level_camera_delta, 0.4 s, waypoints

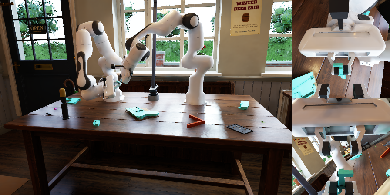R -207 268 1442, 94 -32 -6, 14 56 -82, 10. L -181 219 1415, -53 75 40, -14 -54 83, 33. Camera 474, -1 25 97, 100 2 0

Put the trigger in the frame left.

R500500500500500500490 L484521511501499499500
